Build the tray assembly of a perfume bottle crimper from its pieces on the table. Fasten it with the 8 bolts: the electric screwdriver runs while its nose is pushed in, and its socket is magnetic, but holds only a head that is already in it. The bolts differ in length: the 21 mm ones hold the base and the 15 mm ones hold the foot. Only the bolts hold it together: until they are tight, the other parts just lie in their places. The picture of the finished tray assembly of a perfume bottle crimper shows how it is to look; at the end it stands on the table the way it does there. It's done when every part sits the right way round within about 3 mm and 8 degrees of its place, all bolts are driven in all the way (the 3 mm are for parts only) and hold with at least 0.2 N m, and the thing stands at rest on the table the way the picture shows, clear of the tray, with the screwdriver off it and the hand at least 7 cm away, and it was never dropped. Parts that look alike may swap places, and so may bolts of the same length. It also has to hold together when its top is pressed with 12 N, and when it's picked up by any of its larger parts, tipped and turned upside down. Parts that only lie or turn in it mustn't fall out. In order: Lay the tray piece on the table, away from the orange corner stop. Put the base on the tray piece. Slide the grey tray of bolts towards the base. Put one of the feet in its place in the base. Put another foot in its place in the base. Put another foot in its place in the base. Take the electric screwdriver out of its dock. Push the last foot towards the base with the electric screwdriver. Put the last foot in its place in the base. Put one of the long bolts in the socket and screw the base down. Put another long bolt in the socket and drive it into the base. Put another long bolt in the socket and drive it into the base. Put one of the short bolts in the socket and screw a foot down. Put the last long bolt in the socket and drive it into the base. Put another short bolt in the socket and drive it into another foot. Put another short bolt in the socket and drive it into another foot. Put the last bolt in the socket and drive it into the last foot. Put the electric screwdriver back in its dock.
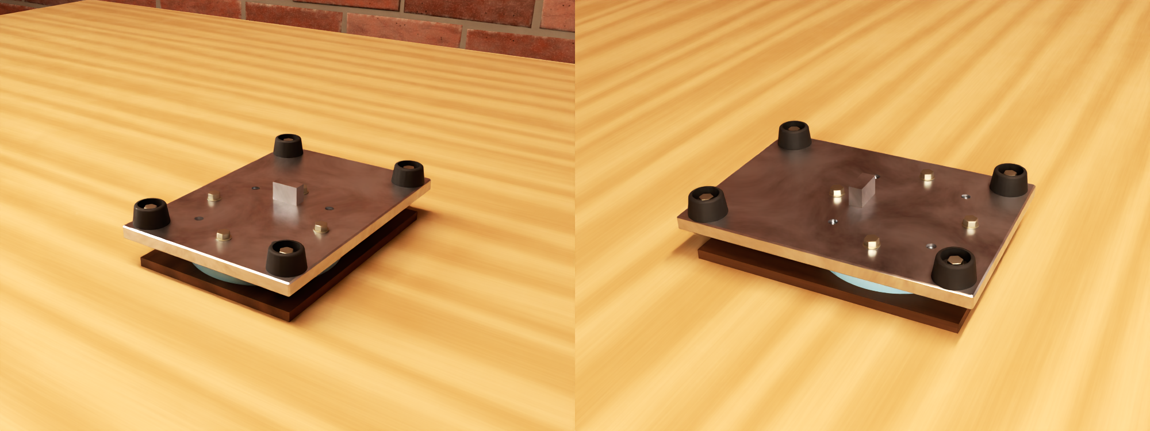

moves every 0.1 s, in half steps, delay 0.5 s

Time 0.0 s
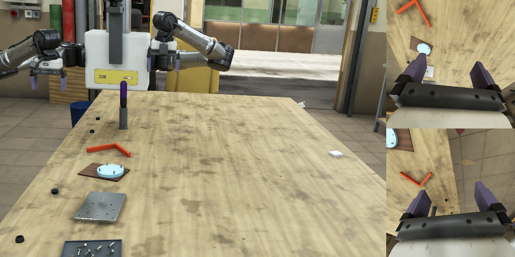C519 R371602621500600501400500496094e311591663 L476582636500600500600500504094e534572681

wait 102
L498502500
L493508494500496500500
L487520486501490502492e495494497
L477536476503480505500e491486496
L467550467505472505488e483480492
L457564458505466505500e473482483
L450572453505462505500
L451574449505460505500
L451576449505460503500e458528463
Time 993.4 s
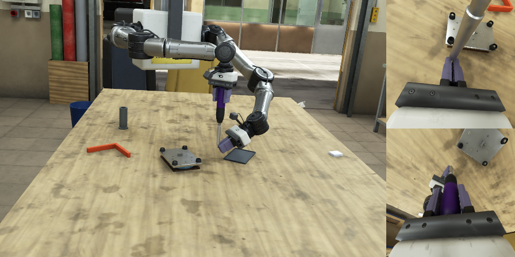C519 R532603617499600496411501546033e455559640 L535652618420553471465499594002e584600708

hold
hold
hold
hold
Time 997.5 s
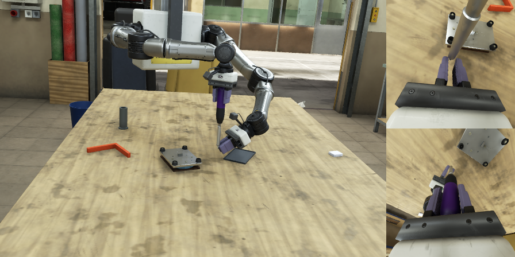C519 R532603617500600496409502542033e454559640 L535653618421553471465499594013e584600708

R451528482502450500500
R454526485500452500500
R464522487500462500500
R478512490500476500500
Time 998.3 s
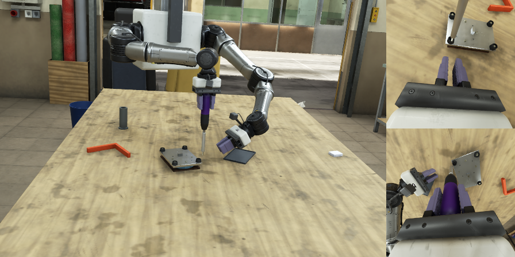C519 R516610611503600497405502470033e437563636 L535653618421553471465499594013e584600708

hold
hold
R500498500
hold
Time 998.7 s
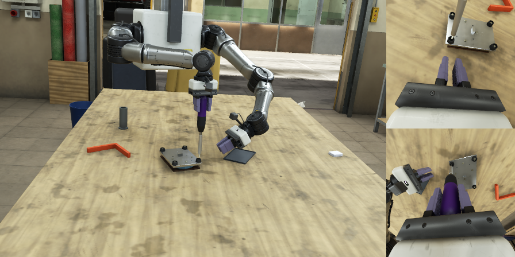C519 R515611610503600497406502465033e436564635 L535653618421553471465499594013e584600708

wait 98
R499500498
R499502498
R499506498
R499506498
R498508500
R500506500
R500504500
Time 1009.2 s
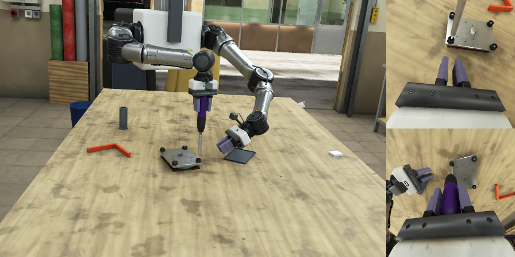C519 R515611610503600497406502465033e436564635 L535653618421553471465499594013e584600708

hold
hold
hold
hold
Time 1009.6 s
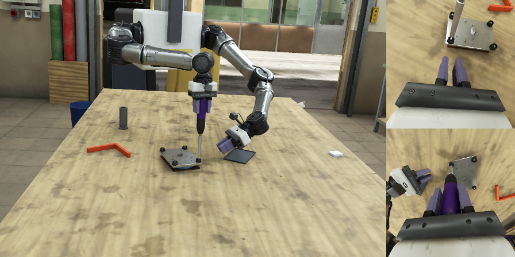C519 R515613610503600497406502465033e436565635 L535653618421553471465499594013e584600708

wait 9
R499498498
R499500498
hold
R500502500
hold
R500502500
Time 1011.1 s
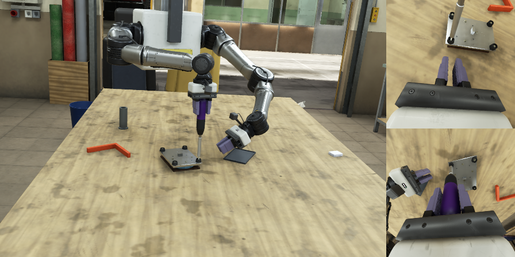C519 R515614610503600497406502465033e436565635 L535653618421553471465499594013e584600708

hold
hold
R500500500
hold
R500500500
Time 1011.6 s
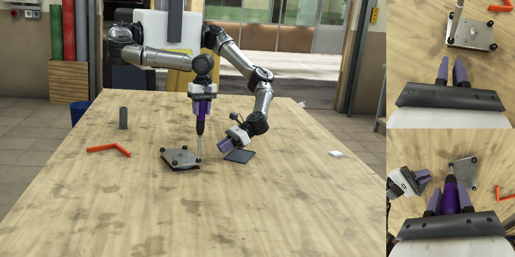C519 R515614609503600497406502465033e436565635 L535652618421553471465499594013e584600708

hold
hold
hold
hold
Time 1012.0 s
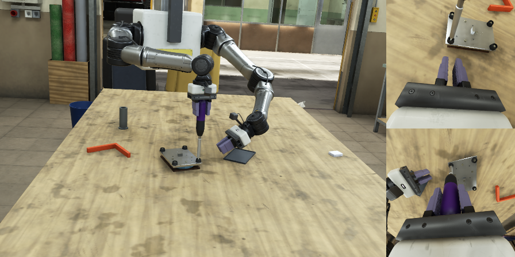C519 R515615610503600497406502465033e436566635 L535653618421553471465499594013e584600708

hold
hold
hold
hold
hold
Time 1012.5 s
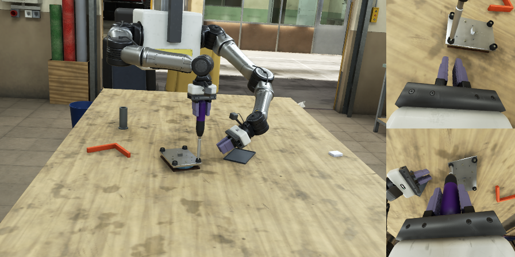C519 R514615610503600497406502465033e436566635 L535653618421553471465499594013e584600708

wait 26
R500498498
hold
R503498497
hold
hold
R500500498
hold
hold
R500498500
hold
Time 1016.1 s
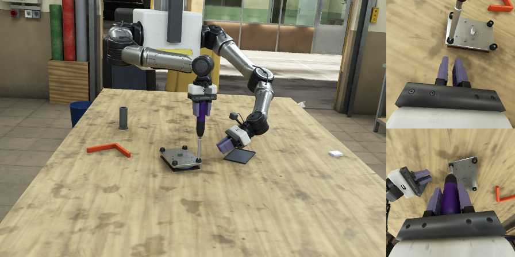C519 R515615609503600497406502465033e436566635 L535653618421553471465499594013e584600708

hold
hold
hold
hold
hold
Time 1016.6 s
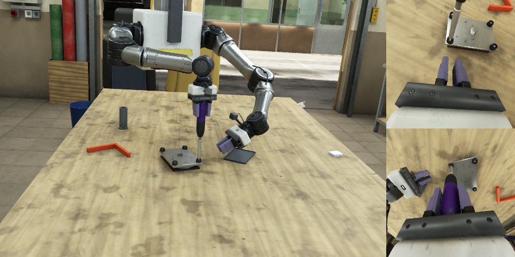C519 R515615609503600497406502465033e436566635 L535653618421553471465499594013e584600708

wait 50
R500498500
hold
R500500500
hold
R500500502
hold
hold
R499498498
hold
hold
hold
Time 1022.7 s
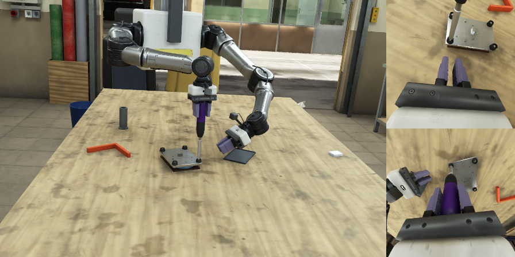C519 R515616609503600497406502465033e436566635 L535653618421553471465499594013e584600708

R502498499
hold
R502498500
hold
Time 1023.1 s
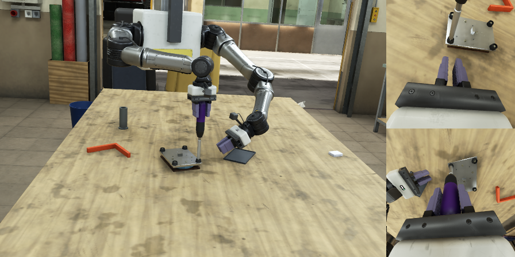C519 R514616609503600497406502465033e436566635 L535653618421553471465499594013e584600708

R500498502
hold
R498498500
hold
R499498498
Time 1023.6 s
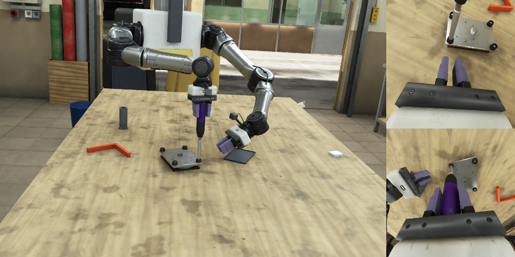C519 R515616609503600497406502465033e436566635 L535653618421553471465499594013e584600708

R500498498
hold
R502498499
hold
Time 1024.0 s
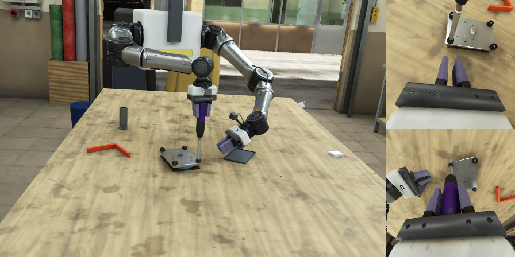C519 R515616609503600497406502465033e436566635 L535653618421553471465499594013e584600708

R502498500
hold
R500500502
hold
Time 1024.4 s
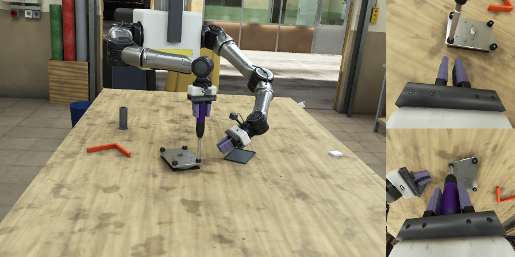C519 R515616609503600497406502465033e436566635 L535653618421553471465499594013e584600708

hold
hold
hold
hold
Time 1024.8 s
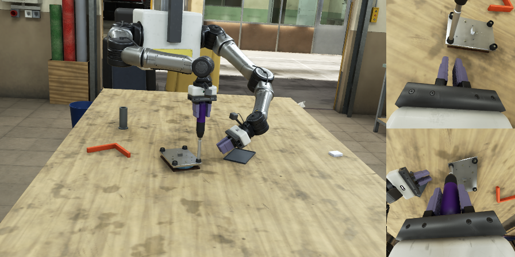C519 R515616609503600497406502465033e436566636 L535653618421553471465499594013e584600708

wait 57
L498500501
R500500500 L490500508
R500502500 L479500518
R500504500 L464500530
L451502539500500500503
R500506502 L442500541
R500506502 L437500538500500500496
R500508502 L431498528
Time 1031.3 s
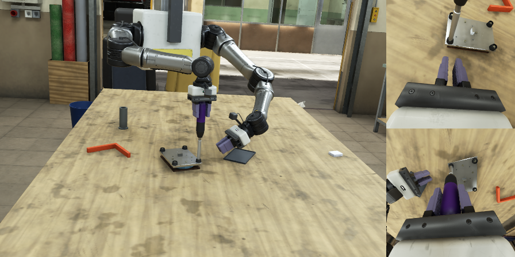C519 R515616609503600497406502465033e436566635 L534652619421553471465499594013e586600709

L427500519500502500495
R500508502 L425500510
R500508502 L429506503500500502496
L451518500
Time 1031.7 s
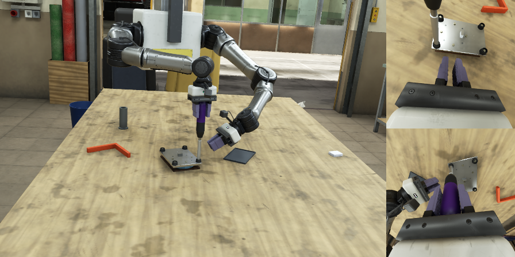C519 R515616609503600496406502465033e436566635 L523653627421553471465499594016e589600712

R501510502 L473528502500500500497
L489528503500500500497
L498522501500500500497
R500508502 L500514500
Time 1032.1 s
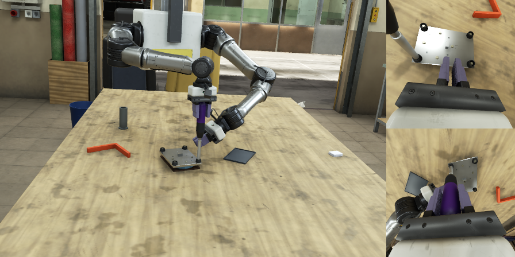C519 R515617609503600496406502465033e436567636 L508653630421553471465499594011e585600709

L500510500
L500504502500500500497
hold
R500510502
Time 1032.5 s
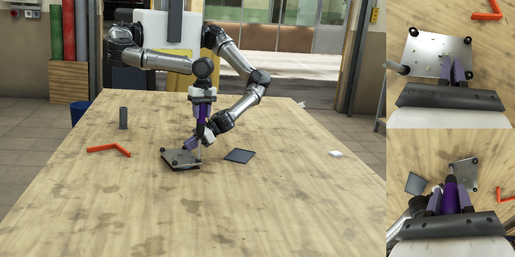C519 R515617609503600496406501465033e436567636 L502658630420553471465499594007e581604708

hold
hold
hold
R500510502
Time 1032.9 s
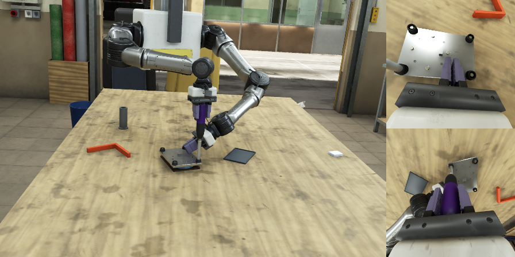C519 R515617609503600497406502465033e436567636 L502659630420553471465499594000e581604708

hold
hold
hold
R500510502
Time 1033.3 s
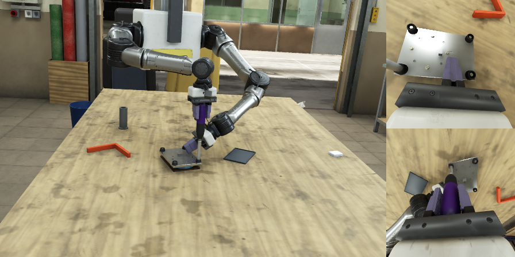C519 R515617609503600497406502465033e436567636 L502659630420553471465499594000e581604708

hold
R500510502
hold
R500510502
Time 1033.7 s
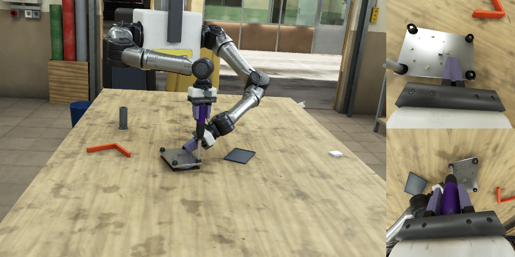C519 R515618609503600497406502465033e436567636 L502659630420553471465499594000e581604708

hold
hold
hold
hold
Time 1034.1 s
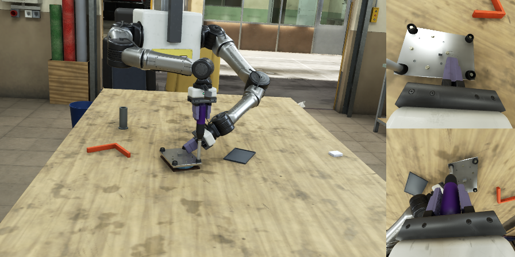C519 R515618609503600497406502465033e436567636 L502659630420553471465499594000e581604708

hold
hold
hold
hold
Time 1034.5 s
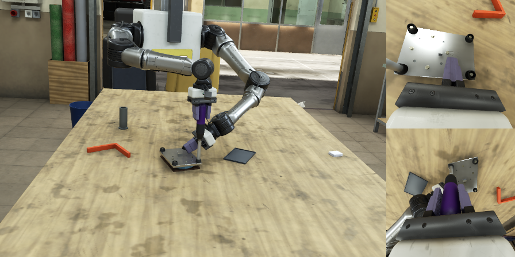C519 R515618609503600497406502465033e436567636 L502659630420553471465499594000e581604708

hold
hold
hold
R500508502
